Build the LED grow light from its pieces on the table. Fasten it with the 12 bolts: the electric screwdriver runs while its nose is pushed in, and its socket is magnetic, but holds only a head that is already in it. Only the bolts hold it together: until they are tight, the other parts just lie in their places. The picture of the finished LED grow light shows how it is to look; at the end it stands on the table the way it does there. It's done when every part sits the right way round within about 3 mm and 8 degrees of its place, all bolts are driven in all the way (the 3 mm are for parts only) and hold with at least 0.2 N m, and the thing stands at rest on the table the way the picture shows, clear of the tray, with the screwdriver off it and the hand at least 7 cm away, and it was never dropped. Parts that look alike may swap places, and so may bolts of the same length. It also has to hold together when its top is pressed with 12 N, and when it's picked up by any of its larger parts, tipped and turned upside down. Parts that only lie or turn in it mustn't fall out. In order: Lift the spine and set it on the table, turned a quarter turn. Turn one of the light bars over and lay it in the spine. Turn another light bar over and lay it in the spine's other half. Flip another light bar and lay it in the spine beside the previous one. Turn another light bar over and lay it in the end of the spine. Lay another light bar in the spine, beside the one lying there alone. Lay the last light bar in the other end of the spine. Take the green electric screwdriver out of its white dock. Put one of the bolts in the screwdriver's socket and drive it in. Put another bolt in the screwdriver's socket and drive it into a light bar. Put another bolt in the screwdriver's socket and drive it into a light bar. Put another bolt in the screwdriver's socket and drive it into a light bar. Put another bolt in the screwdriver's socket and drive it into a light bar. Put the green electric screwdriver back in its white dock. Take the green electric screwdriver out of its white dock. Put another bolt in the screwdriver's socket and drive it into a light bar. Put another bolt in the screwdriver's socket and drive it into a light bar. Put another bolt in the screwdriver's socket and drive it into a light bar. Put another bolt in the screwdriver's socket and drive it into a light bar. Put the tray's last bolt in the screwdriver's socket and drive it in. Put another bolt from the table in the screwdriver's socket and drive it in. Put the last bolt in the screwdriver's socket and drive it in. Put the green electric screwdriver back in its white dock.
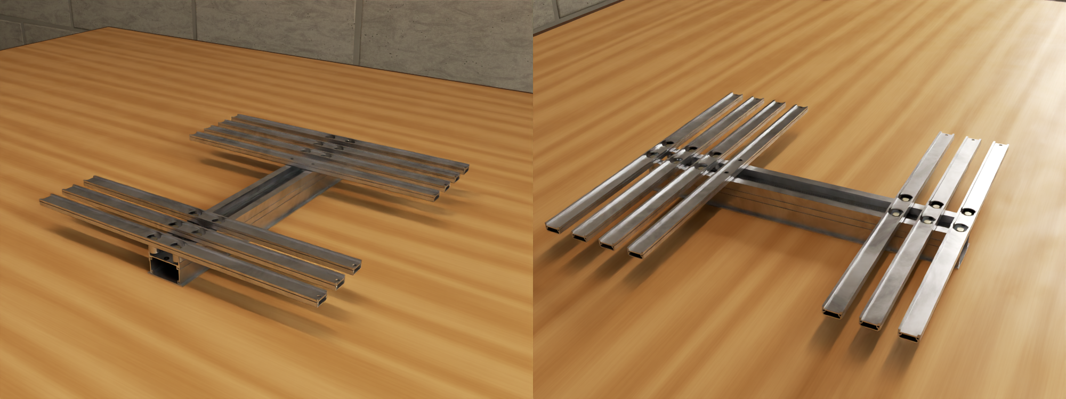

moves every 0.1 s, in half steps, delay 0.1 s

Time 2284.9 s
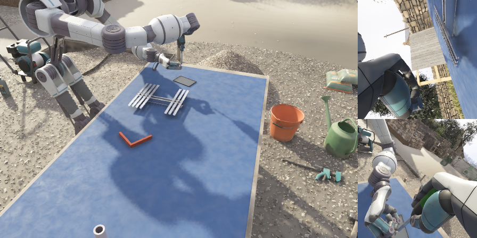C536 R510661673498598519481481596020t522537653i534576654m510579654e426617580 L511699673598518496499527596000t524451634i528436635m509445584e396694797

hold
hold
R500498500
hold
hold
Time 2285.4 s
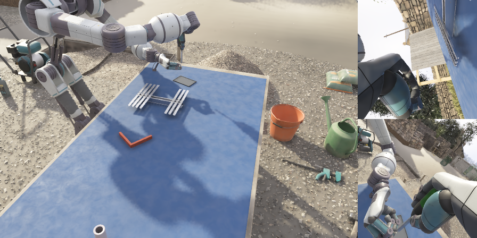C536 R510661673498598519481481596020t522537653i534576654m510579654e426616580 L512699673598518496499527596000t524451634i528436635m509445584e396694797

hold
hold
L500500500500500497500i500502499
L500500500500500494500
L500502500500500489500
L500500500500500486500
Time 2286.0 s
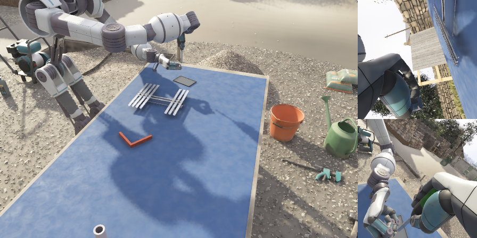C536 R510661673498598519481481596020t522537653i534576654m510579654e426616580 L512699673599513496500528596000t524451634i528436635m509445584e393697795

L499504499500500489500
L500500500
hold
hold
Rt502528490
hold
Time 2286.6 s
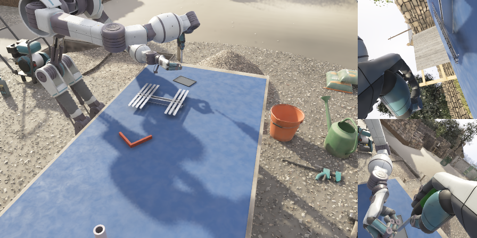C536 R510661673498598519481481596020t522537653i534576654m510579654e426616580 L512699673600509496501528596000t524451634i528436635m509445584e388702791

hold
hold
hold
hold
hold
hold
hold
hold
Lt501495497
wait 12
R500502500
R499508499
R500518497501500501500
R501522499
R500520500
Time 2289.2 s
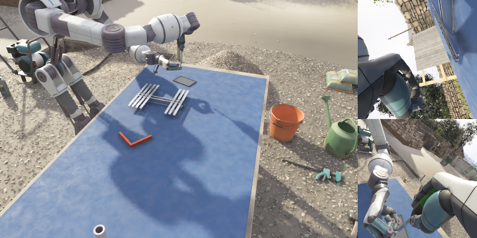C536 R510664672497598520481480596020t522537653i534576654m510579654e426619580 L512699673600509496501528596000t524451634i528436635m509445584e388702791

R499514501
R499508501
R500504500
hold
R500498500
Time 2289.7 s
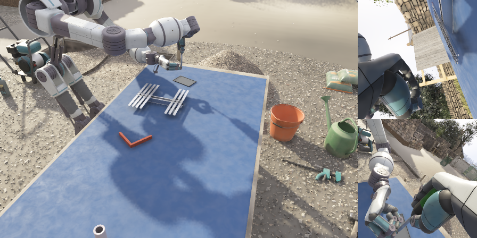C536 R510667673497598520481480596020t522537653i534576654m510579654e426620580 L512699673600509496501528596000t524451634i528436635m509445584e388702791

hold
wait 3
Ri498491497m498484493 Li500501500
hold
hold
Rt502529490i498490497
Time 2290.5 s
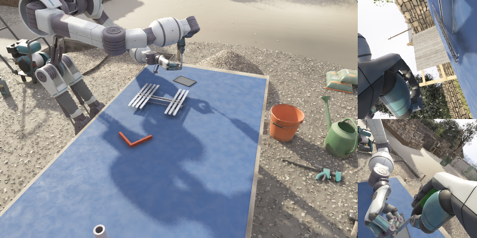C536 R510666673497598520481480596020t522537653i534576654m508579654e426620580 L512699673600509496501528596000t524451634i528436635m509445584e388702791

R499500501
hold
Rt501529490e501494501
R500500500t501528490
hold
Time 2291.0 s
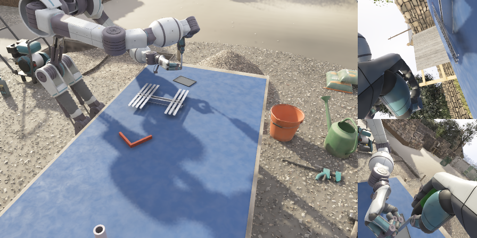C536 R510667673497598519481480596020t522538653i534576655m508579654e426620580 L512699673600509496501528596000t524451634i528436635m509445584e388702791

hold
Rm500484493
R500498500 L500498500
hold
R500500503
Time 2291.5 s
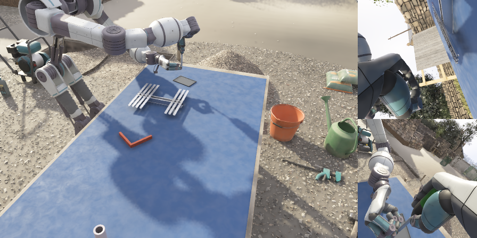C536 R510667673497598520481480596020t522538653i534576655m508579654e426620581 L512699673600509496501528596000t524451634i528436635m509445584e388702791

R500498500
hold
hold
Rt500528490
hold
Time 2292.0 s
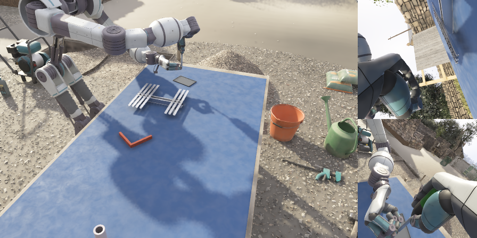C536 R510667673497598519481480596020t522538653i534576655m508579654e426620581 L512699673600509496501528596000t524451634i528436635m509445584e388702791

hold
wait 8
R499500501
R499500501500512500500
R497500500500524500500
R496498499500532500500
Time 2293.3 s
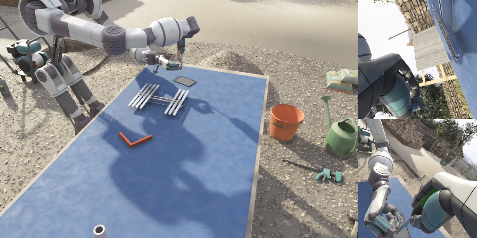C536 R510667673498598519486481597020t521538653i534576655m508579654e424620578 L512699674600509496501528596000t524451634i528436635m509445584e387702791

R496498499501534499500
R497498500501534499500e477488457
R499500501501532499500
R499498501501532499500
R497502500501532501500
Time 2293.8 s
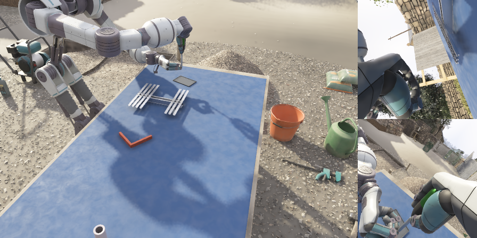C536 R510667674505598519516481597020t521538653i534576655m508579654e419617568 L512699673600509496501528596000t524451634i528436635m509445584e387702790

R497500500500534500500e483470468
R499498501501534499500
R499498501501534499500
R499500501500532500500e491452480
R497500500500532500500
